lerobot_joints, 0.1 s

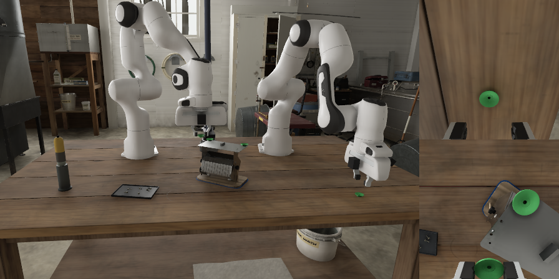R joints 26 -6 16 149 3 37 40, 382 -67 194, 0 0 -100, 0 100 0, 29. L joints -15 26 1 127 0 26 76, 590 498 67, 0 0 -100, 100 0 0, 46. Camera 1491 -138 473, -96 9 -27, 9 100 1
{"right_j1.pos": 26.1, "right_j2.pos": -6.4, "right_j3.pos": 16.5, "right_j4.pos": 149.0, "right_j5.pos": 3.0, "right_j6.pos": 36.8, "right_j7.pos": 39.9, "right_grip.pos": 36, "left_j1.pos": -15.4, "left_j2.pos": 26.4, "left_j3.pos": 0.5, "left_j4.pos": 127.2, "left_j5.pos": -0.2, "left_j6.pos": 25.9, "left_j7.pos": 75.5, "left_grip.pos": 57}

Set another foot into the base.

{"right_j1.pos": 26.1, "right_j2.pos": -5.8, "right_j3.pos": 16.5, "right_j4.pos": 149.1, "right_j5.pos": 2.8, "right_j6.pos": 36.1, "right_j7.pos": 40.1, "right_grip.pos": 0, "left_j1.pos": -15.4, "left_j2.pos": 26.4, "left_j3.pos": 0.5, "left_j4.pos": 127.2, "left_j5.pos": -0.2, "left_j6.pos": 25.9, "left_j7.pos": 75.5, "left_grip.pos": 57}
